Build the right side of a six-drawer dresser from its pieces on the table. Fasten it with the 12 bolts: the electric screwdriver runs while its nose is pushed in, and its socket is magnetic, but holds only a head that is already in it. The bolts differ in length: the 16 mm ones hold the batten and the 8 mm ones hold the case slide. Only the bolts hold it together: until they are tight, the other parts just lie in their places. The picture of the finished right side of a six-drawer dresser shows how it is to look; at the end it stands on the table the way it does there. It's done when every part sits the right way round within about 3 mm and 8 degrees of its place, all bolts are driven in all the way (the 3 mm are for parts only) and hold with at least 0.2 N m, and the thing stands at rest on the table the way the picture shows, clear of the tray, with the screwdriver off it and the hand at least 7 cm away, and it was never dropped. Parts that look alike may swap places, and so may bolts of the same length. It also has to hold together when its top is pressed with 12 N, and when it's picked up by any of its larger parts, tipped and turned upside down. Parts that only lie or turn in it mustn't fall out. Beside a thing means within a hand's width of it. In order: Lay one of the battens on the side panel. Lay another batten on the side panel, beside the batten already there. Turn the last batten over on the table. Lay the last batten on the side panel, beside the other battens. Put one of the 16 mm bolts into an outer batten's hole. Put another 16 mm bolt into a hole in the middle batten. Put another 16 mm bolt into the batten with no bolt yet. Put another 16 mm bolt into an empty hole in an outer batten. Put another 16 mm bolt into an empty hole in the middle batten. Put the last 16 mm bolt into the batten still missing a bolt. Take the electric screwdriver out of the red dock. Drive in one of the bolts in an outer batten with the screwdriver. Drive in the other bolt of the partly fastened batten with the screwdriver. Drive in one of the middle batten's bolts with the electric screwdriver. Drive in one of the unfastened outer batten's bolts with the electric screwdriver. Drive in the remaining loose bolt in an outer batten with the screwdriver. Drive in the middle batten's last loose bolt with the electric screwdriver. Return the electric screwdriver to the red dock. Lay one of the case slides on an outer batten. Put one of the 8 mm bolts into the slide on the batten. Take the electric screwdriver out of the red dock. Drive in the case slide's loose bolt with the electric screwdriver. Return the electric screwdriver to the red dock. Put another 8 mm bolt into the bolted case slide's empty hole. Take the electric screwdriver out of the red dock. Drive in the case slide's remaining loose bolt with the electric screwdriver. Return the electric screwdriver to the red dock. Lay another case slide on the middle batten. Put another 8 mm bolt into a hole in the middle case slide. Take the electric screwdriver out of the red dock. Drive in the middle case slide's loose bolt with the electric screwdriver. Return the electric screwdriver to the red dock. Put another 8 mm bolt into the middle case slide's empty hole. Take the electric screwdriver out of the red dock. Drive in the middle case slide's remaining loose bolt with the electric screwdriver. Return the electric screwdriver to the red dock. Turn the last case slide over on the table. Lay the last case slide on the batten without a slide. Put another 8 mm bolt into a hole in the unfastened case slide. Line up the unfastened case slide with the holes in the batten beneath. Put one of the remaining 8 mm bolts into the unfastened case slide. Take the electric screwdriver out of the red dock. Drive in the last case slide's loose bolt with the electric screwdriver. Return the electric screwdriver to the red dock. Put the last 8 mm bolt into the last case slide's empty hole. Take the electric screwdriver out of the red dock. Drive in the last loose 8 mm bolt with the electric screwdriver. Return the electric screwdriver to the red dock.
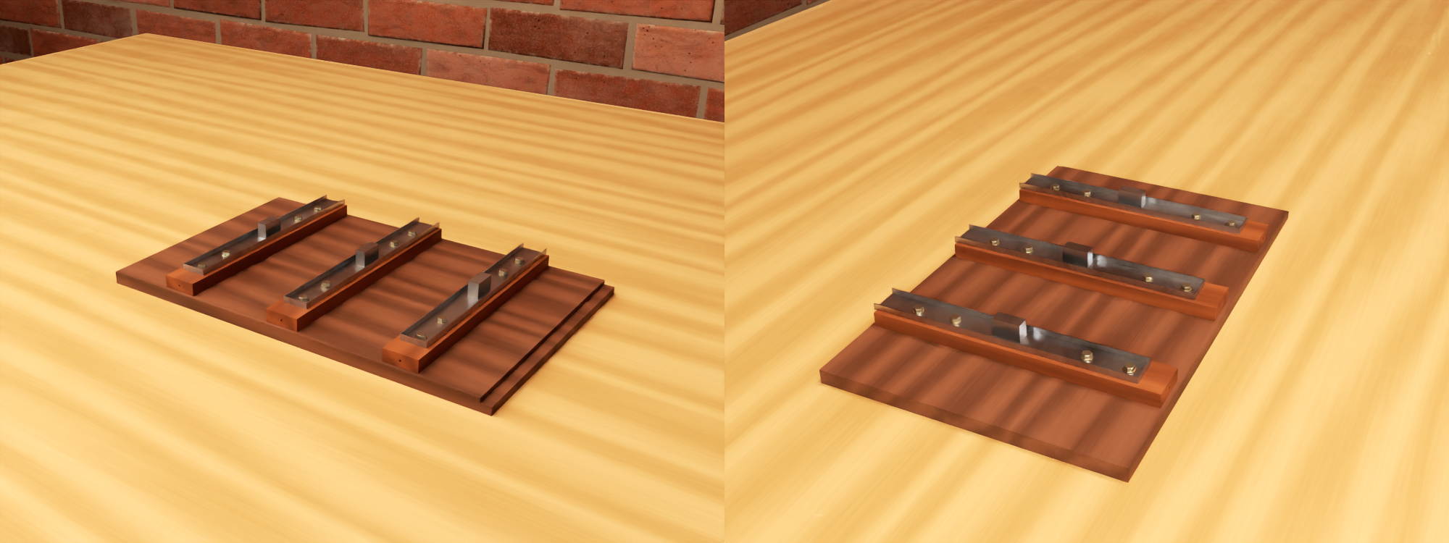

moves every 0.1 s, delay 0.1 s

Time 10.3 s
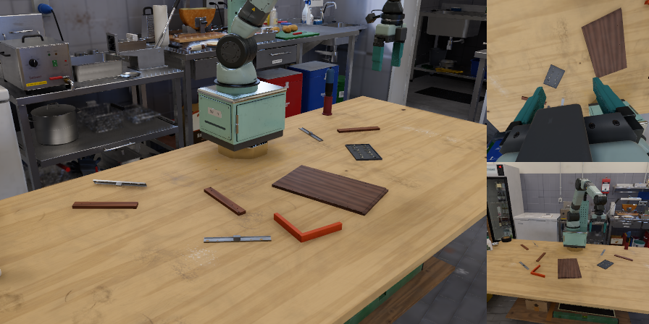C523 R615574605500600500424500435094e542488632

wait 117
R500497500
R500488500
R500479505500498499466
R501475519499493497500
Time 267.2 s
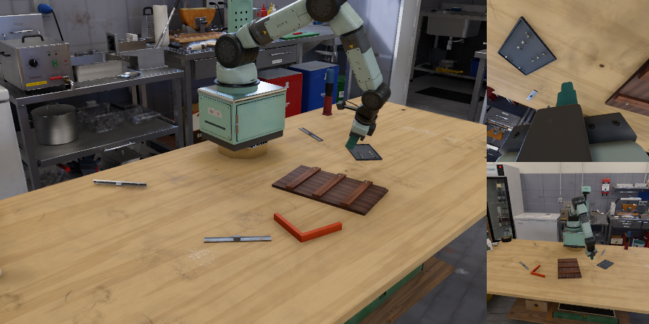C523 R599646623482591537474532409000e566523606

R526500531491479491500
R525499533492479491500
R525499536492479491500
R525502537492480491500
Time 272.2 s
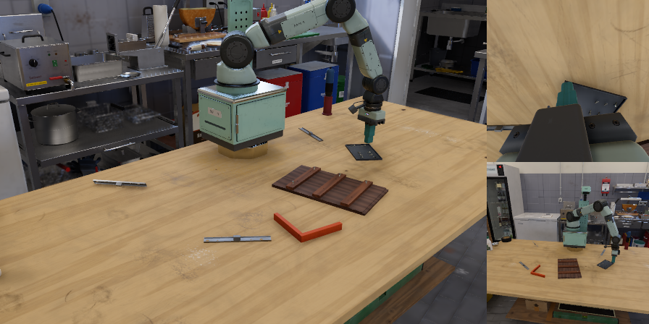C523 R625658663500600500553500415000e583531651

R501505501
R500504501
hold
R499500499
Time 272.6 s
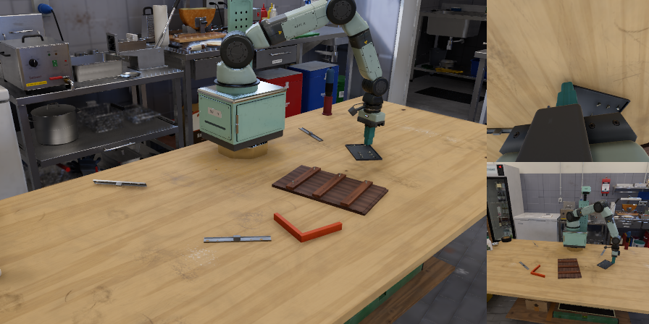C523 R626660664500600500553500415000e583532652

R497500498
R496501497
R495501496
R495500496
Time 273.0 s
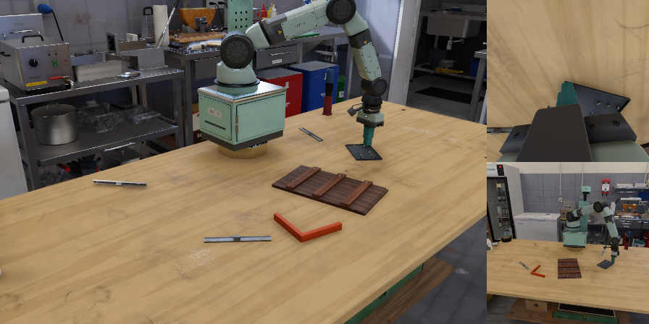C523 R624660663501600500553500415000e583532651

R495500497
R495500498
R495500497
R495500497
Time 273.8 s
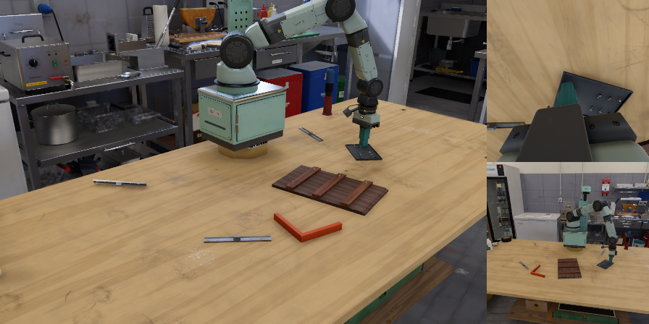C523 R620660660501600500553500415000e582529650

hold
hold
R499500500
hold
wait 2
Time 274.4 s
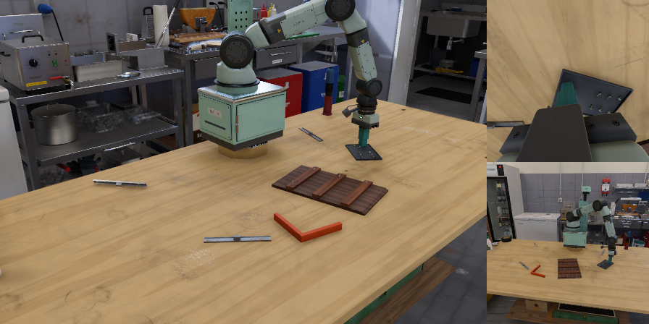C523 R619660660500600500553500415000e582529650

hold
R501500500
hold
R501498500
R501495501500501500540
R500491501500501500540
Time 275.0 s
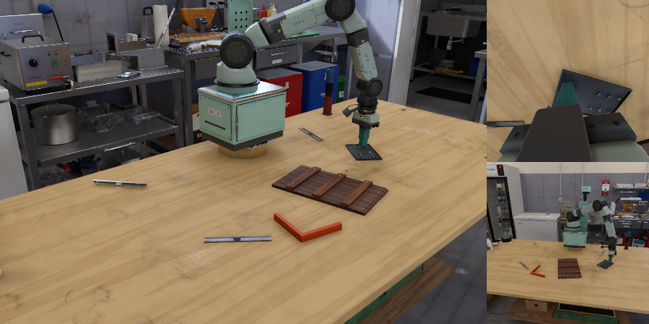C523 R620659660500600500552500415000e582529650

R500488501500500500540
R500490500500500500540
R500496500500500501540
R500499500500500500527
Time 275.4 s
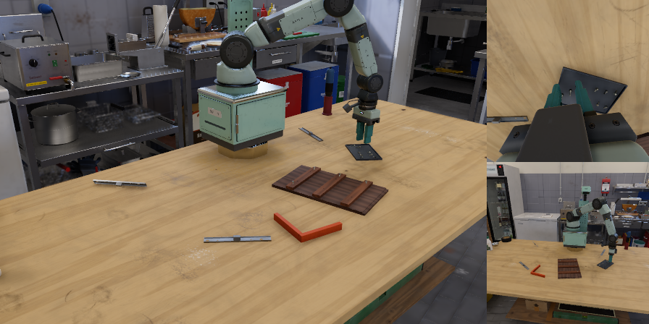C523 R620655660500600500552500415043e580526650

hold
hold
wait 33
R500500500500500501470
R499496500499501504500
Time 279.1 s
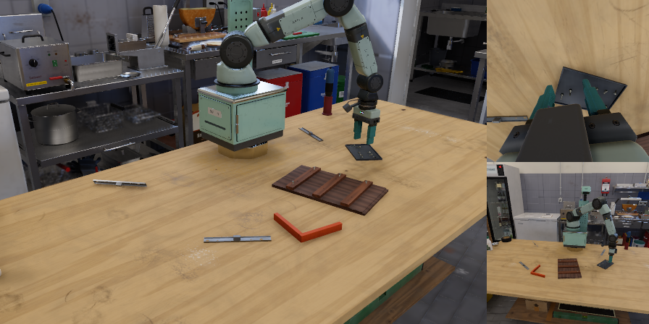C523 R620655660500600500552500415056e580526650

R498491499497502508500
R496491498495504514500
R494495496492506521500
R493497495489508526500
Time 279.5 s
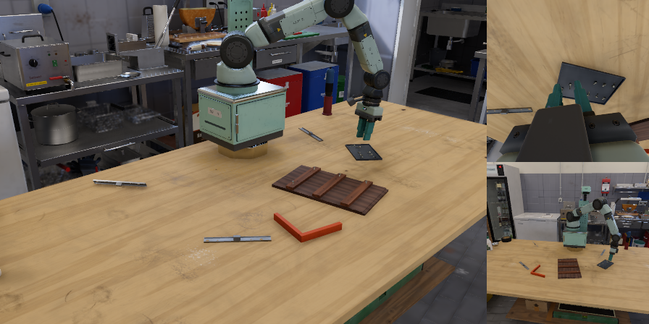C523 R618652659479597493546504411026e582530652

R493497495488508527500
R493498496488507527500
R493499496488507526500
R494502497489505521500
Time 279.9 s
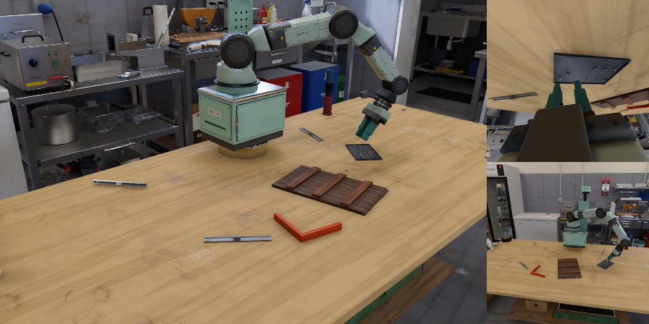C523 R615651657442579481534503406026e588551657

R496507497491504516500
R498510498495502510500
R498511498
R499508499499500501500
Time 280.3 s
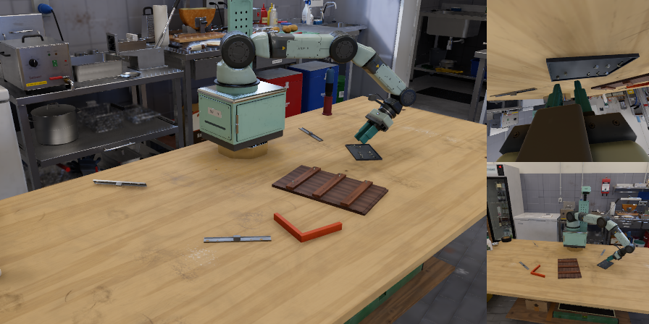C523 R614654656429567478531500405026e589568659

hold
R500501500
R500501500
hold
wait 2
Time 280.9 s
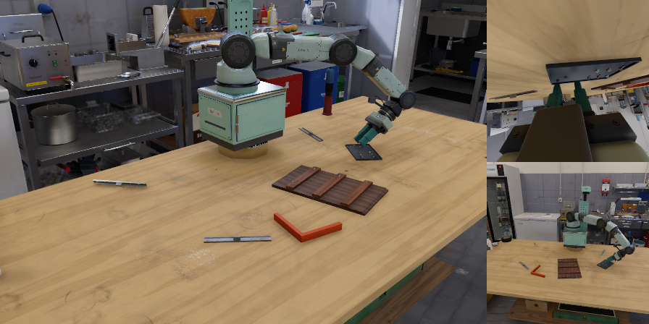C523 R614655656429567477531500405026e589569660

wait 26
R500500500500500500486
R500502500
R499506501500501500500
R499509501
R500508501500501500500
R500505501
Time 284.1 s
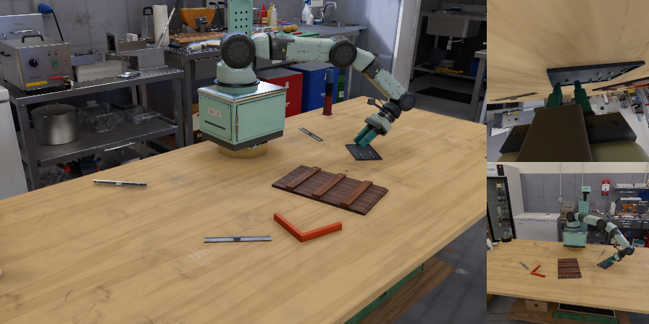C523 R614658657429567478530500404025e589572660

hold
hold
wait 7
R499501499500500500488
hold
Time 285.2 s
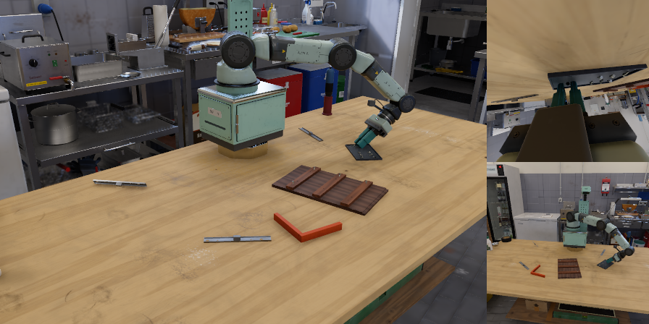C523 R614658657429567478529500404012e589572660

R500501500
hold
hold
hold
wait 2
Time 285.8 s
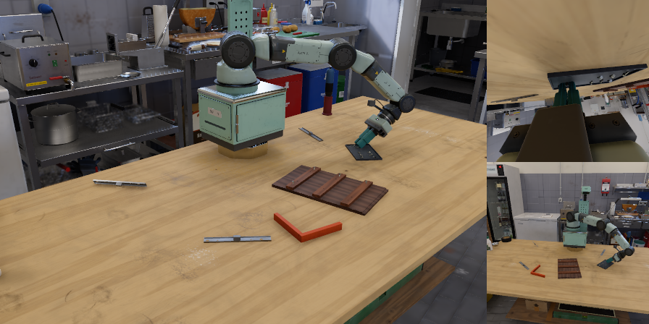C523 R614658657429567478529500404006e589572660

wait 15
R499496499
R499486498500500499500
R495478489501502496500
R488475474503506493500
R482480463505509489500
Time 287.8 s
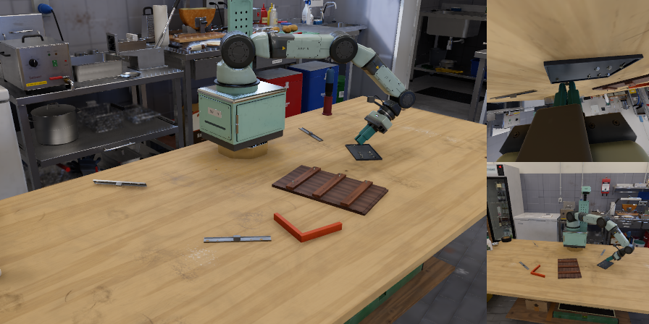C523 R612652653431570481527500404006e589555654

R480487459505510487500
R479492459504511486500
R476496459504512485500
R475499463503511484500
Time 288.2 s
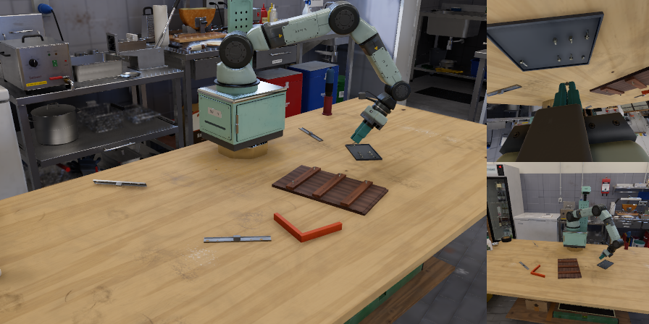C523 R603647635445583496512503401006e583532638

R474500463502512483500
R474500462502512482500
R476501460501512482500
R477501459499513482500
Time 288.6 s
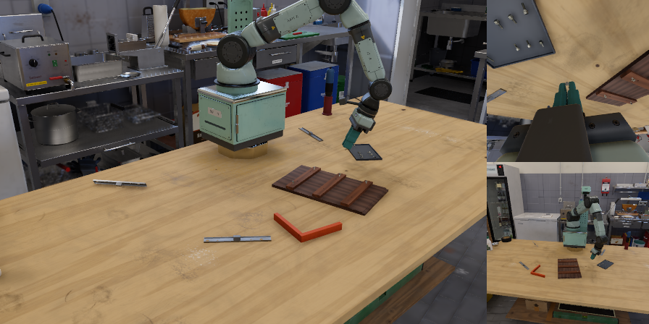C523 R591647619469595507495506400006e571518622

R478501462498513482500
R477501461497513481500
R477500460496513481500
R478499458495513481500
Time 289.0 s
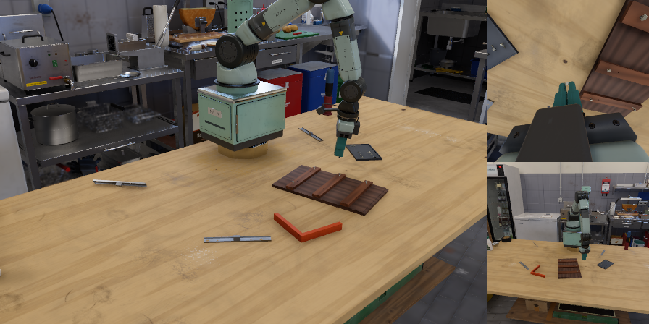C523 R581648602498600507477507403006e556511605

R480501459494513482500
R479501456493513482500
R480500456492513483500
R480499456491513484500
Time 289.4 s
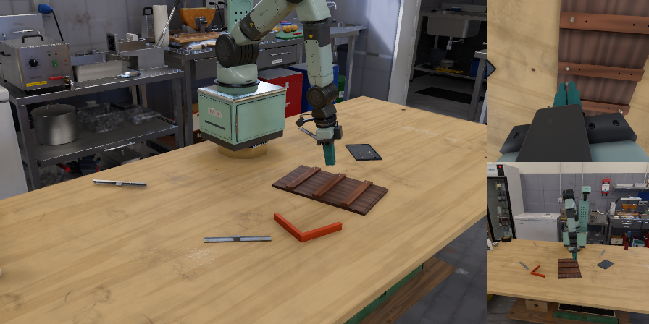C523 R572648583525597496460506408006e536512586

R479500455491512484500
R479502457491512486500e452518469
R481505465491510488500
R484508473493508491500
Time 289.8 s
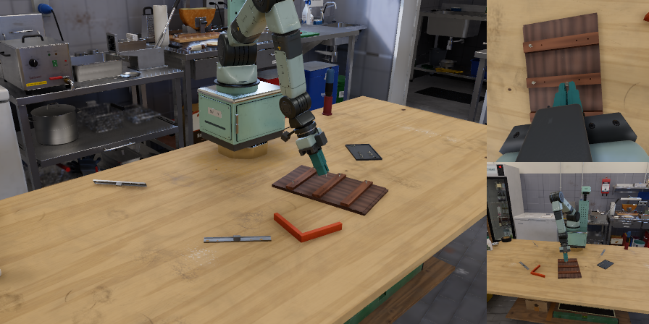C523 R564648565543587477445505416006e517519573

R489511483496505495500
R495512491497502498500
R498511497
R500508500
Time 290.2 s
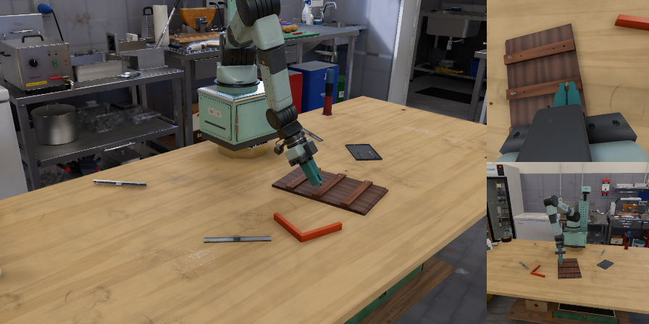C523 R560652558547583470441504419006e513524569

R500504500
hold
hold
hold
hold
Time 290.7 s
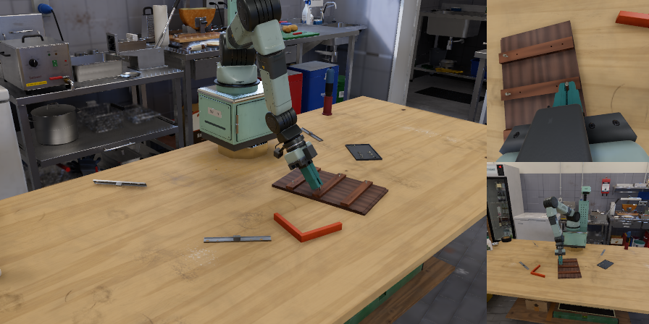C523 R560654558547583469441504419006e513527568

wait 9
R500501500500501500500
R500502500499501500500
R500502500
hold
R500501500
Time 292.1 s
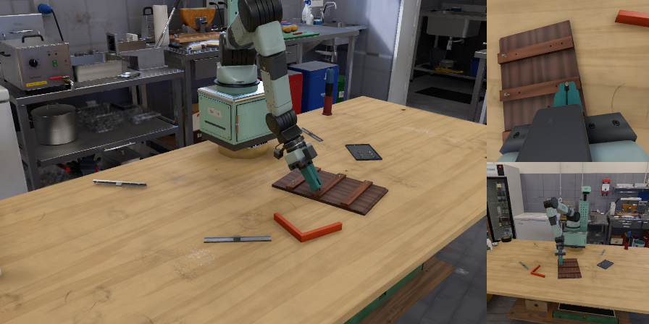C523 R560655558547582468440503420006e514527568

hold
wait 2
R500501500
hold
hold
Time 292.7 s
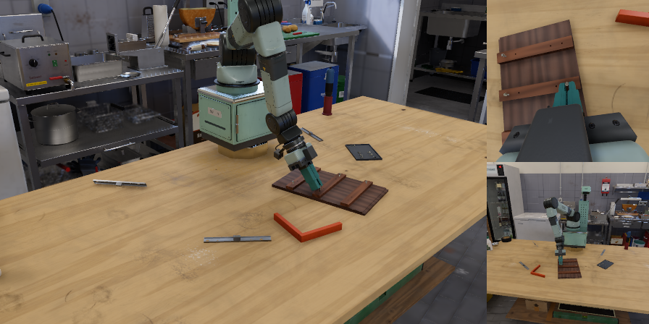C523 R560655558547582468440503420006e514528568

R500501500
hold
hold
hold
